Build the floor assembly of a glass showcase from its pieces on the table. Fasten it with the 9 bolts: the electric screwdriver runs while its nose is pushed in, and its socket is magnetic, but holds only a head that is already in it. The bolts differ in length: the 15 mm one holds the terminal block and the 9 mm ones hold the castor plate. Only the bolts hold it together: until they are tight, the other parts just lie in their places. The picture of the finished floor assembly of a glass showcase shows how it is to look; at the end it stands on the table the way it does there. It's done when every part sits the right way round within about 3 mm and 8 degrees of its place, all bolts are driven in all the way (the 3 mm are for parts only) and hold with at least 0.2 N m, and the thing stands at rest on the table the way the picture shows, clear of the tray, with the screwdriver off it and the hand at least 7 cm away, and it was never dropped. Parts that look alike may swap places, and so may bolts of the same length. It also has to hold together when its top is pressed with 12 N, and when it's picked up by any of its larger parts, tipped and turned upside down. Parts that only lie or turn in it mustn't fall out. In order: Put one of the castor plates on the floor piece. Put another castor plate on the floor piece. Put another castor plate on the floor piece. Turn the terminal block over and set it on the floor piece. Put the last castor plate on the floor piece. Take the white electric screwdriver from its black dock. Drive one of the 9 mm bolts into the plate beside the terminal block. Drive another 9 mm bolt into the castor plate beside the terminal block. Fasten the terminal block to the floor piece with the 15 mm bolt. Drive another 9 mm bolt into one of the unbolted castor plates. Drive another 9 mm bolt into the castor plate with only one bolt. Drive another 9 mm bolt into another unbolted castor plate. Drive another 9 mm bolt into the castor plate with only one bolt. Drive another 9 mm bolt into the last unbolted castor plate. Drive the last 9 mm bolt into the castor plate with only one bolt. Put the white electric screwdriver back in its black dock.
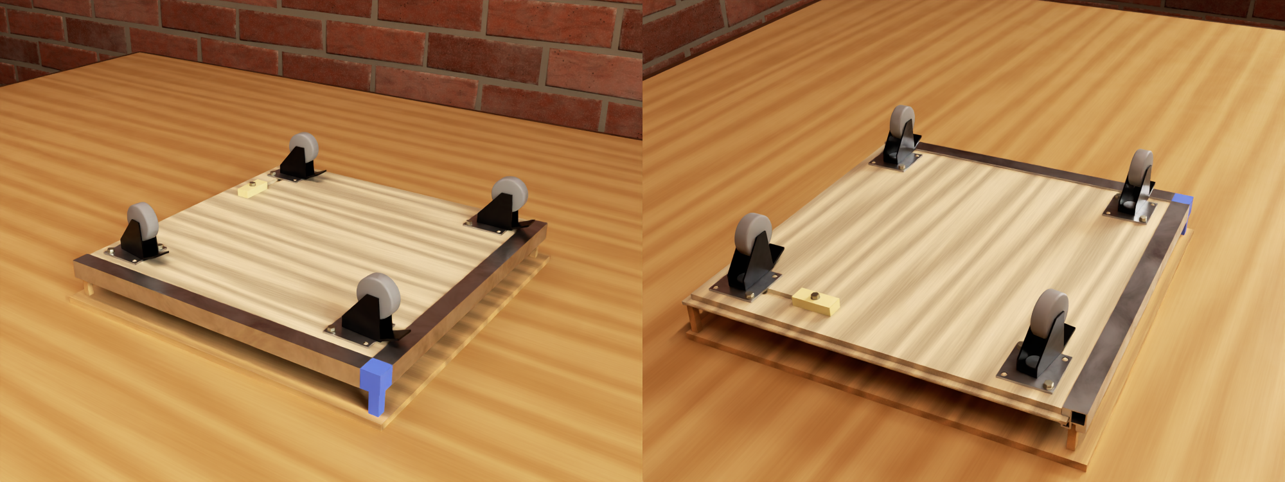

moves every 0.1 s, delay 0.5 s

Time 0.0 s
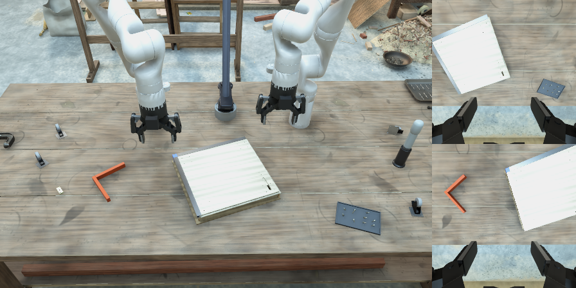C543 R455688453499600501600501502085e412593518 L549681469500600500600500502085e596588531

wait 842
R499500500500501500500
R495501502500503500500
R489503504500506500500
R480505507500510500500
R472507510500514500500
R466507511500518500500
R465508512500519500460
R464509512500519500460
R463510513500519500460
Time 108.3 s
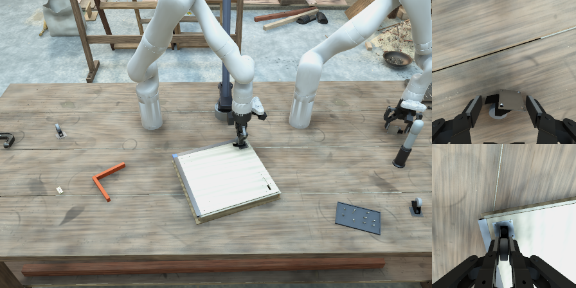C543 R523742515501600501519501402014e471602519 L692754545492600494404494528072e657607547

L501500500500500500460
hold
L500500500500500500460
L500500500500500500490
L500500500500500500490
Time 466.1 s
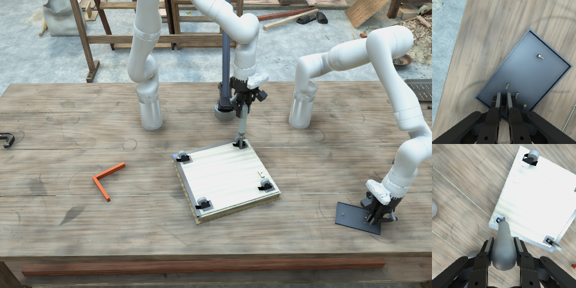C543 R524705510504600497428500430034e454590535 L631755430486599495465499594008e622622487

hold
L500499500
L500496500
L500490500500499500500
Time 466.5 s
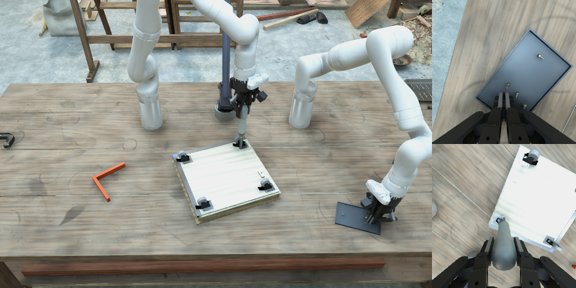C543 R524705510503600497428501430034e455590535 L631755430486599495465500594002e622622487

L499484500500498500500
L496483501501496502500
L492485502503492503500
L490488504504488504500
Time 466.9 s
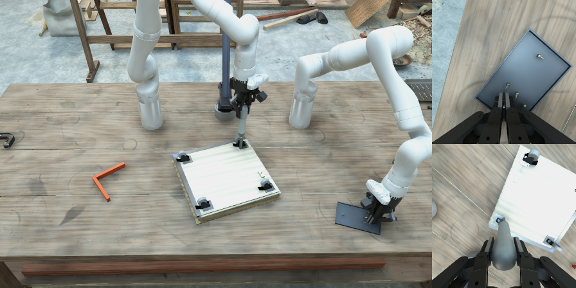C543 R524705510504600497428501430034e455590535 L631755430486599495465499594002e622622487

L487490504505485505500
L486491504506483506500
L484492504507483506500
L484493505507483506500
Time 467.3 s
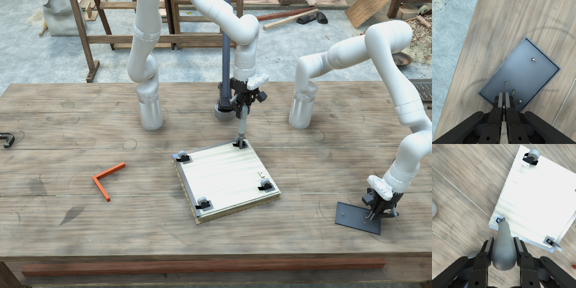C543 R524705510504600497428501430034e455590535 L630749431484599496461498592002e621619490

L484494505507483506500
L485494505508483506500
L485493504508483505500
L484494505509483505500
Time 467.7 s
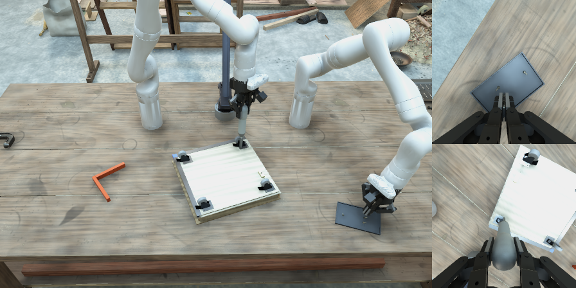C543 R524706510504600497428501430034e455590535 L624745433478598499442488580002e619618490

L484494505509484505500
L484495505509484505500e493502496
L484496505509484504500
L484496505510484504500
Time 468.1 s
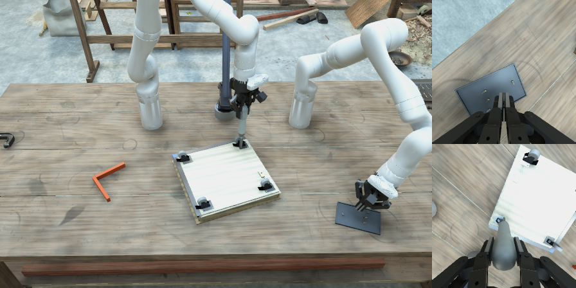C543 R523706510504600497428501430034e455590535 L618742435470595503425475561002e618618490

L485496505510484504500
L485496505510484504500
L484496505511484504500
L484496505511485504500
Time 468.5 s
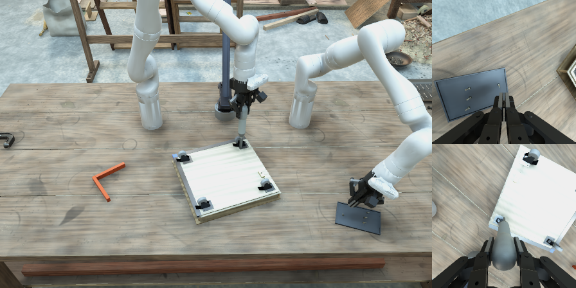C543 R523706510504600497428501430034e455590535 L611739437463593507415463538002e616618488

L485497505511485504500
L485497504512485503500
L484498505512485503500
L484498505512486503500
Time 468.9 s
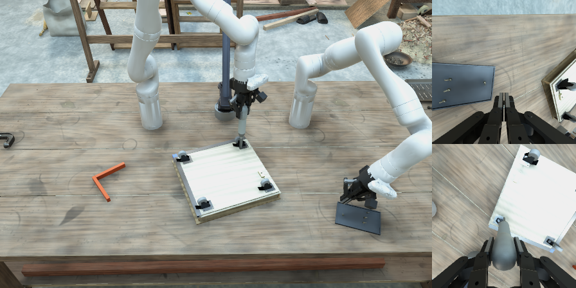C543 R523706510504600497428501430034e455590535 L604738439456589510411455511002e613619487

L485498505513485503500
R500502500 L484498505513486503500
R500497501 L484499504513486502500
R499492501 L485500505513486502500
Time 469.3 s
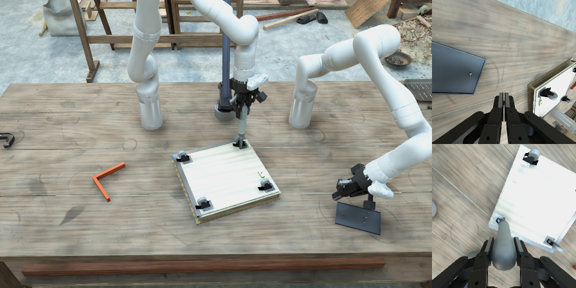C543 R523706510504600497428501430034e455590535 L598736440449585514414451484002e612621485

R499489500 L485500505514487502500
R500482499 L485499506514487502500
R501479497 L484500505514487502500
R501476498 L484500505514487502500
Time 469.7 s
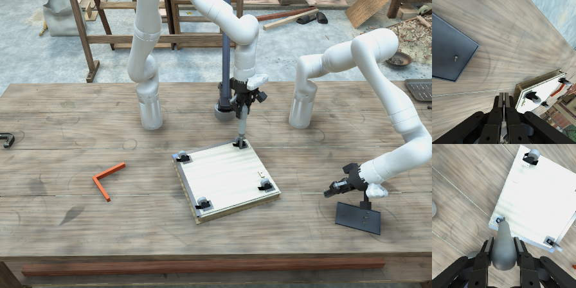C543 R524705510504600497428501430034e455590535 L591735442443580518422454457002e610623483

R500473499 L484501505515488502500
R500478501 L484501506515488501500
R500486501 L485502505515488501500
L486502505516488501500
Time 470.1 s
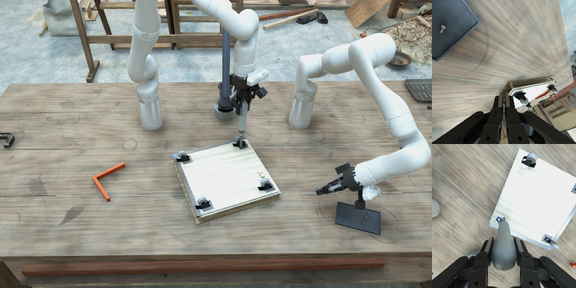C543 R523700510504600497428501430034e453589536 L585735445437575522434463435002e609625481

R500498500 L485502505516489501500e493511492
L485502505515490501500
L485502505515490501500
L489502503513492501500
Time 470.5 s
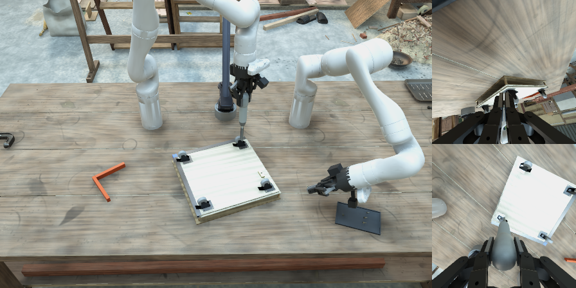C543 R524691510504600497428501430034e450588538 L578736447432569525448478417002e607628478

L492501502509495500500
L495501501504497500500
hold
hold
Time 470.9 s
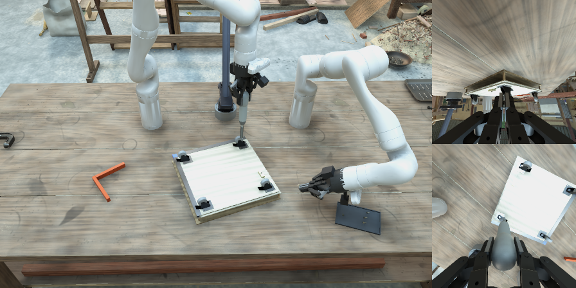C543 R523690510504600497428501430034e450588538 L572737449427562529462498408002e604632475

L501500500500500500500
hold
L500500500
hold
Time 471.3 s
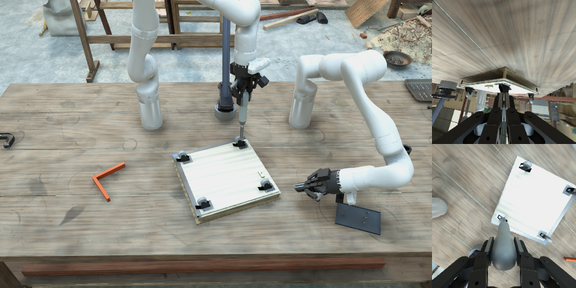C543 R523690510504600497428501430034e450588538 L569737450425559530469508405002e603635474

hold
hold
hold
hold
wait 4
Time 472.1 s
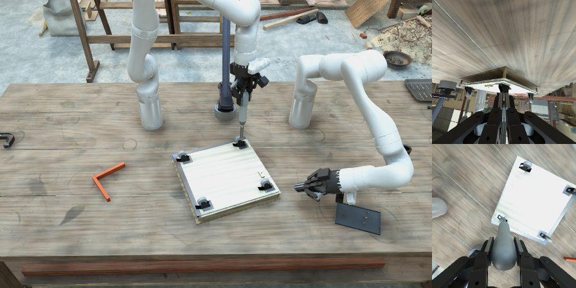C543 R523690510504600497428501430034e450588538 L569737450425559530469508405002e603635474

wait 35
R500499499
R503496495
R507493488500499499500
R513489476500498497500
R517486466500498496500
R521484459500497495500
R523486457500497494500
R524490455500497494500
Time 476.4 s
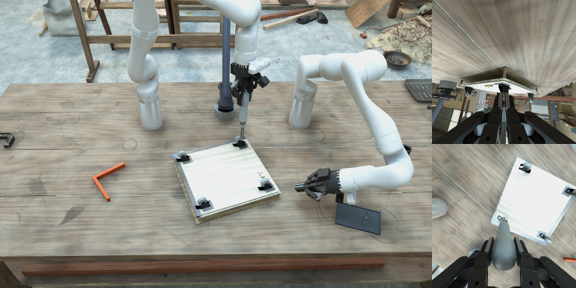C543 R524690509504600497429501430034e451588538 L569737450425559530469508405002e603635474

R524493454500497494500
R524497454500496494500
R525500454499497494500
R524504455499497494500
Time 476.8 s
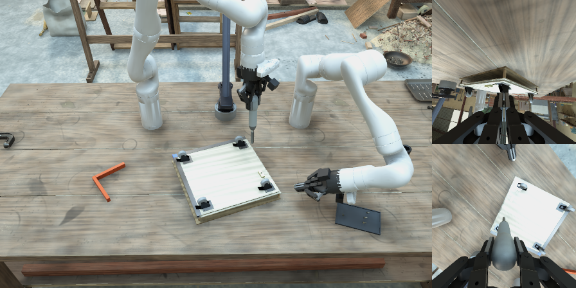C543 R532684494510599498432505427034e454591532 L569737450425559530469508405002e603634474

R524507456499497494500
R521510460499497494500
R518512468499498495500
R513512480499498497500
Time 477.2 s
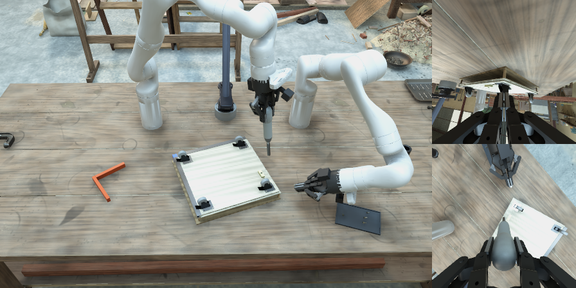C543 R542682475518598499436511424034e461597520 L569737450425559530469508405002e603634474

R509511489500499498500
R505508495
R503505498
hold
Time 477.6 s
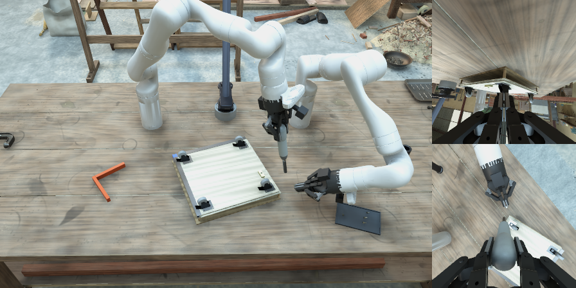C543 R551686458525597499440515421034e468608507 L569737450425559530469508405002e603635474

hold
hold
hold
hold
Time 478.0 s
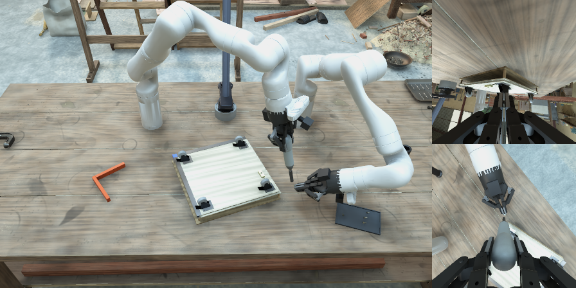C543 R554690453527596499442516420034e470613502 L569737450425559530469508405002e603635474

hold
hold
hold
hold
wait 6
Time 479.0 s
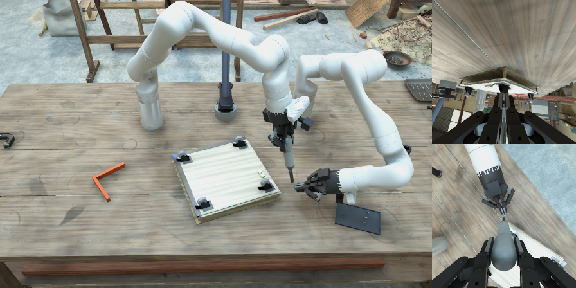C543 R554691453527596499441516420034e471613502 L569737450425559530469508405002e603635474

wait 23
R500500499
R502501498
R503501496
R503501496
R503500496
R503501497
R502501498
R501501499
R501501501
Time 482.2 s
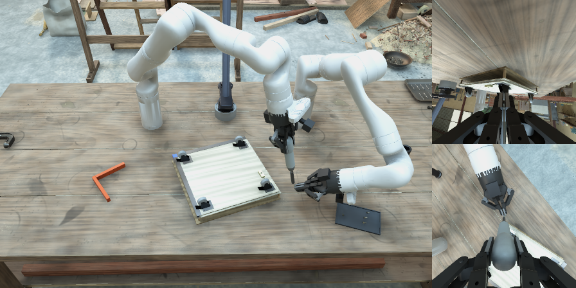C543 R555691452527596499441516420034e471614501 L569737450425559530469508405002e603635474

R500500502
R499499501
R499498497
R500498497 L501500499
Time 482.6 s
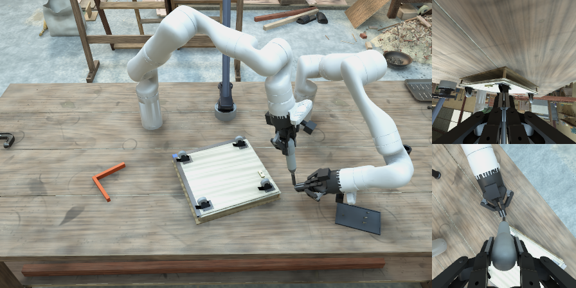C543 R556692451527596499441516420034e473615500 L569737450425559530469508405002e603635474

R502498500 L501500500
R502498502
R501500502
R499500500
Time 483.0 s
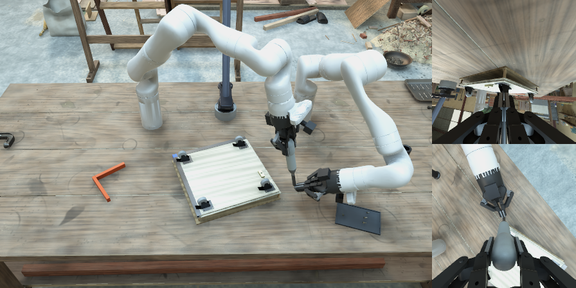C543 R556692451527596498441515420034e472615501 L569737450425558530469508405002e603635474

hold
R499500500
hold
hold
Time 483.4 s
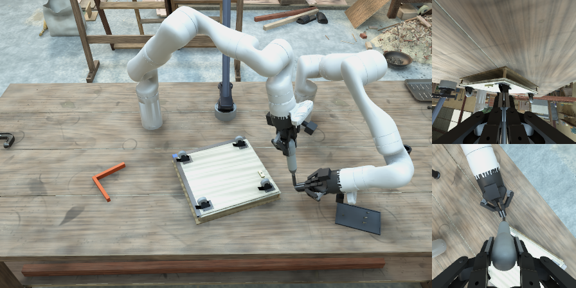C543 R557692451527596498441515420034e473616500 L570737450425559530469508405002e604635474

hold
hold
hold
hold
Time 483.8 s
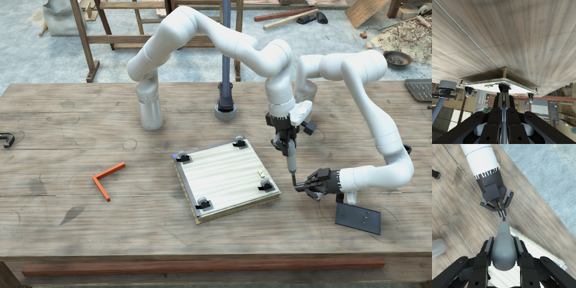C543 R556693451528596499441516420034e473616500 L570737450425559530469508405002e604635474

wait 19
L500500500500500500514
L500500500500500500506
hold
hold
hold
R499496500 L502500499
R499494500 L504498499
R497489502 L508496497
